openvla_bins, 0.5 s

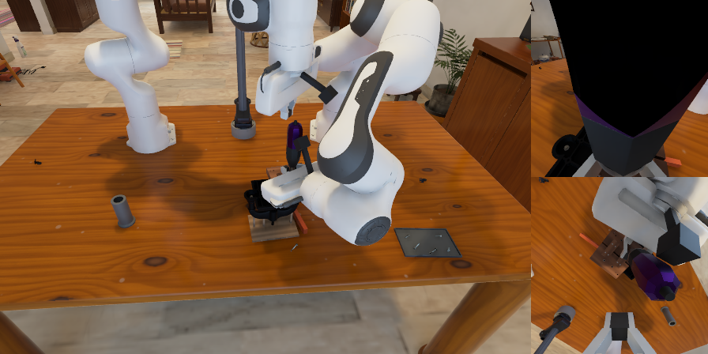R 48 -147 706, -1 78 63, -56 52 -65, 0. L 61 -20 759, -45 -41 80, 88 -34 32, 11. Camera 669, 1 -78 -63

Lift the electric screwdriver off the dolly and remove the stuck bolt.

128 128 128 128 128 128 0 128 128 128 128 128 128 26
